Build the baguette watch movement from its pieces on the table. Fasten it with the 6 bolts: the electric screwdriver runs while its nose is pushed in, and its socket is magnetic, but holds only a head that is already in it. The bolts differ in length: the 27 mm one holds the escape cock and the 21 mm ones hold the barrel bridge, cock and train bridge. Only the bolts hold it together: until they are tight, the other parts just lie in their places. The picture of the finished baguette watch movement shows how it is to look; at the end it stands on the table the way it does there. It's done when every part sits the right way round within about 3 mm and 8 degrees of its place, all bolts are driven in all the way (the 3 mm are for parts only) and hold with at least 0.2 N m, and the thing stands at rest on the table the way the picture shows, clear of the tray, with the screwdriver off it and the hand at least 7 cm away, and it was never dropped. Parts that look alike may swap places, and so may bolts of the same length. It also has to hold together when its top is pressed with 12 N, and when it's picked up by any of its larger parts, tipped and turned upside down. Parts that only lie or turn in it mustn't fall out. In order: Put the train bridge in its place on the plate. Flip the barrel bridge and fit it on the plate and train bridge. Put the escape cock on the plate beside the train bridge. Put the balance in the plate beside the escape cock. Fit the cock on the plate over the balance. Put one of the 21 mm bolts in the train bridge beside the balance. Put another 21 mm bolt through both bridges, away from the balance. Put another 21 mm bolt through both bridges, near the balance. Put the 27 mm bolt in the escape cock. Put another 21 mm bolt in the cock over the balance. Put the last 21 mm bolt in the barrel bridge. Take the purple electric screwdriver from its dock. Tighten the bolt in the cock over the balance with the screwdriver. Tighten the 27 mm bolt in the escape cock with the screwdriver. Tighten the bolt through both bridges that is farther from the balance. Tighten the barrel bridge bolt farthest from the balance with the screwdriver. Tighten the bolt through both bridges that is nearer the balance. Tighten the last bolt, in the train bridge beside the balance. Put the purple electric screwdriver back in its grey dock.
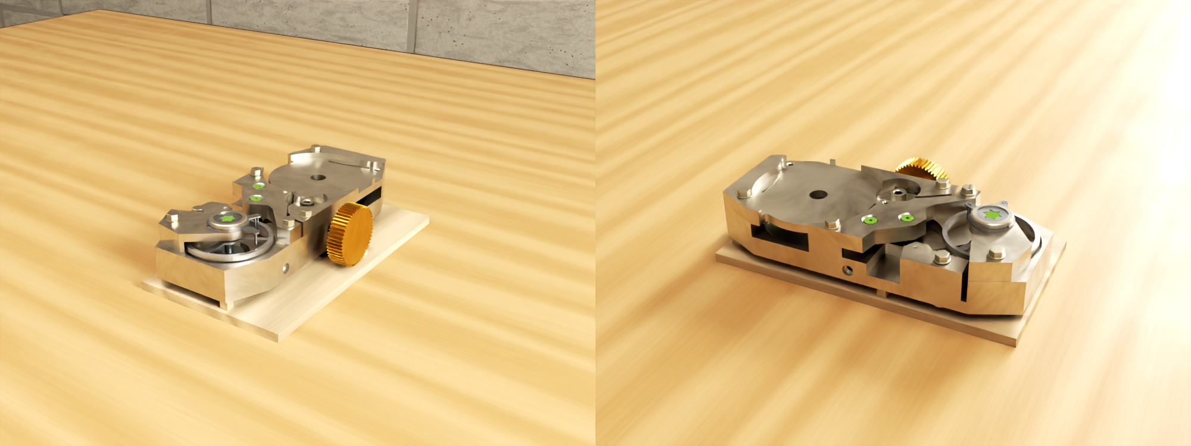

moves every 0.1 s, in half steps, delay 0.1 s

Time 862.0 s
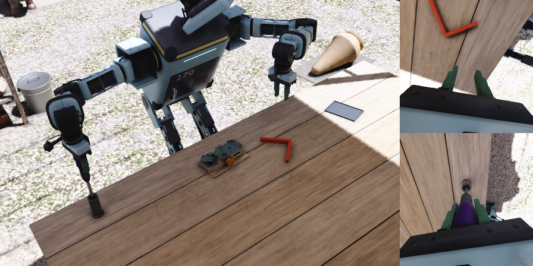C538 R377764544501600500430500572036e356734614 L564779655500600501431499572039e599737723

R500516500
R500520500
R499530502
R499538502
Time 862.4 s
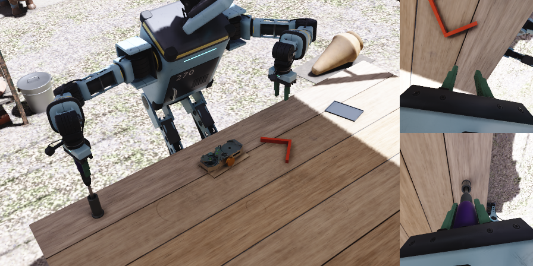C538 R377770544500600500430500572036e355735615 L564779655500600500431499572039e599737723

R499544502
R500546500
R500546500
R500540500
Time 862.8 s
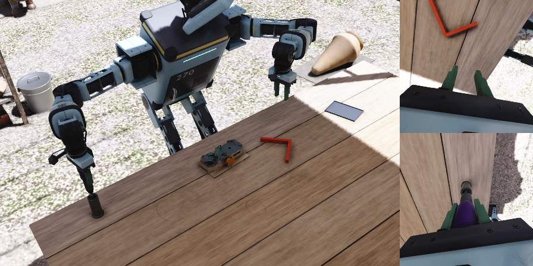C538 R377780544500600500430500572036e353736617 L564779655500600500431499572039e599737723

R501528502
R501518502
R502510501
R501506498
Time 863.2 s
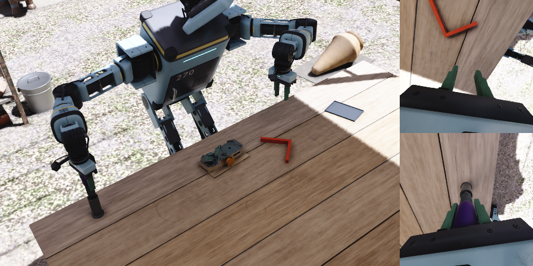C538 R377786544500600500430500572036e353737617 L564779655500600500431499572039e599737723

hold
hold
hold
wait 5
R499500502500500500520
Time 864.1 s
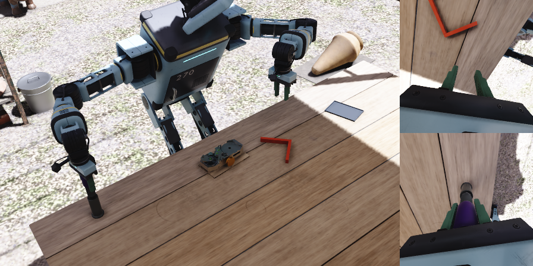C538 R377786544501600500430500572036e353737617 L564779655500600501431499572039e599737723

hold
hold
hold
hold
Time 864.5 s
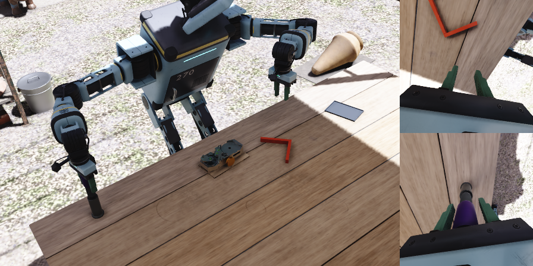C538 R377786544501600500430500572056e353737617 L564779655500600500431499572039e599737723

hold
R501494498
R501482498
R501468498
R500454500
R500444500500500500504
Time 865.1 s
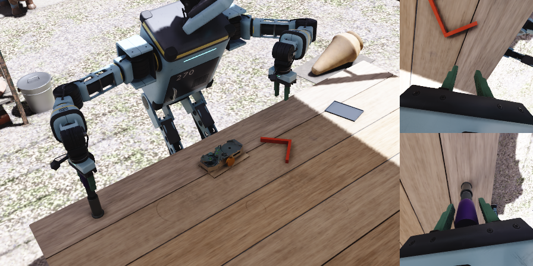C538 R377781543501600500430500572056e354736616 L564779655500600501431499572039e599737723

R500440500
R502438501500500500507
R502440501
R500448500
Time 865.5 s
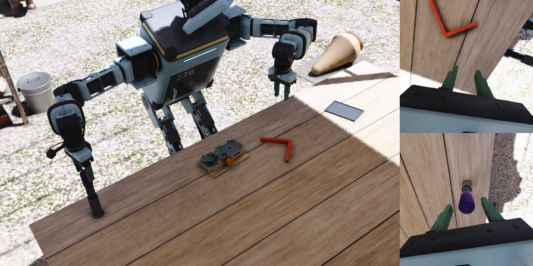C538 R377767544501600500430501572068e356734614 L564779655500600500431499572039e599737723

R498462499
R498476499
hold
R500498500502500501505
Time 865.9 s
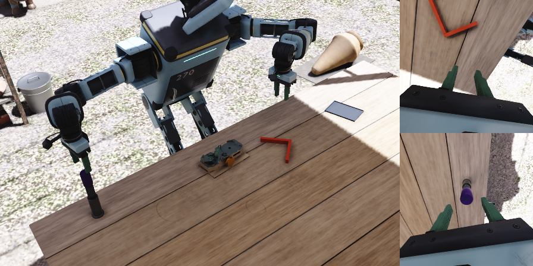C538 R377760544501600500430501572068e357733613 L564779655500600500431499572039e599737723

hold
R500500500500500500497
hold
hold
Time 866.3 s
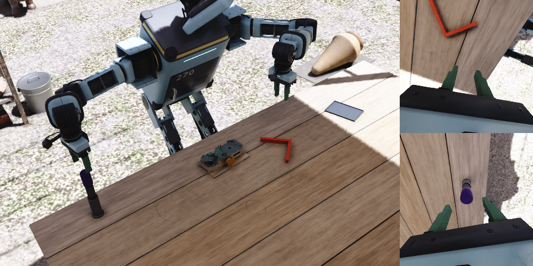C538 R377760544501600501430500572070e358733613 L564779655500600500431499572039e599737723

hold
hold
hold
hold
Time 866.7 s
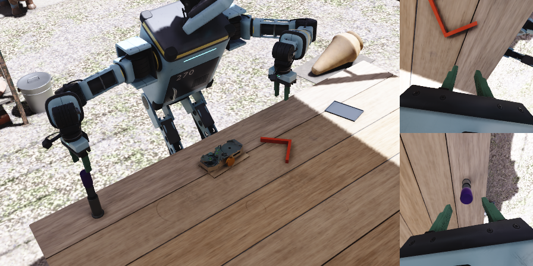C538 R377760544501600500430500572070e358733613 L564779655500600500431499572039e599737723

hold
hold
hold
hold
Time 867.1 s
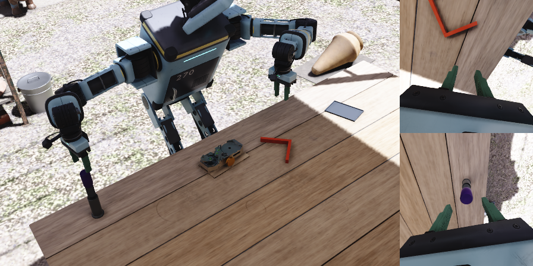C538 R377760544501600500430500572070e358733613 L564779655500600500431499572039e599737723

done
